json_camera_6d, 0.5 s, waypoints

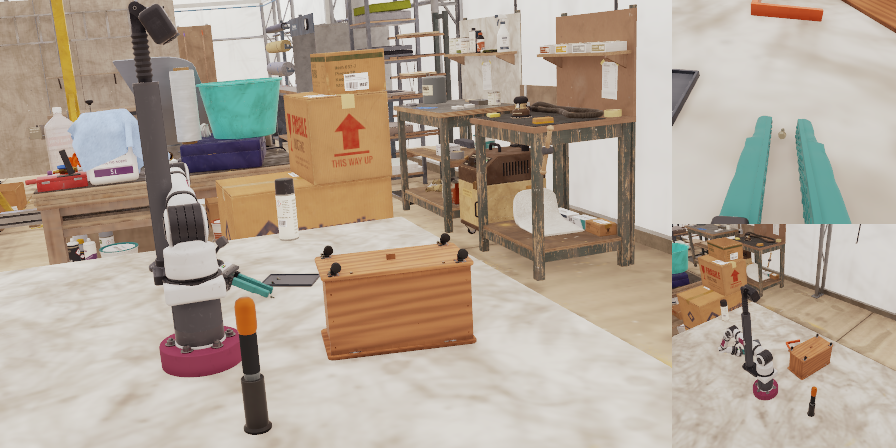R -179 173 1939, 92 35 -17, -26 24 -94, 19. Camera 608, -8 -97 -22
{"arm": {"position": [-0.179, 0.173, 1.939], "rotation": [0.286, -0.907, -0.309, -0.257, 0.238, -0.937], "gripper": 0.019}}

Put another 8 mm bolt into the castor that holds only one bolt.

{"arm": {"position": [-0.175, 0.177, 1.940], "rotation": [0.279, -0.901, -0.331, -0.320, 0.238, -0.917], "gripper": 0.012}}
